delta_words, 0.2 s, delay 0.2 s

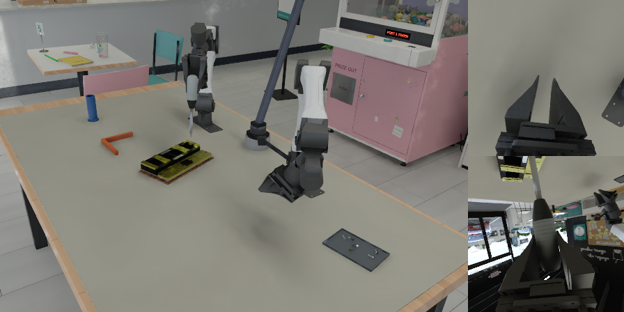R -133 474 1437, -11 44 -89, 99 3 -11, 37. L 106 627 1039, -47 86 21, 58 12 80, 25. Camera 723, 1 45 89, 100 -3 0

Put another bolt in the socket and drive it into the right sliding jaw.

R left 13 down 15 away 20 tipaway 3 cw 2 tipright 2 close 10 L right 62 down 22 near 56 tipnear 3 ccw 11 tipright 10 close 1
